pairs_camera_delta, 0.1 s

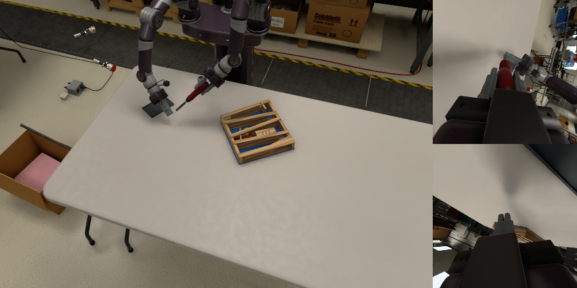R -241 -159 1805, 52 83 21, 26 -39 88, 2. L -78 -262 1697, -71 56 43, -70 -59 -39, 34. Base. Camera 1372, -4 -62 -78

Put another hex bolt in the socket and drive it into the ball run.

R: position x=-2 y=+6 z=-5 rotation rx=-2.6 ry=+2.3 rz=+0.5 grip=-2 | L: position x=+0 y=+1 z=-1 rotation rx=+0.0 ry=-0.1 rz=+0.2 grip=-10 | base forward=+0 left=+0 turn_left=+0.0
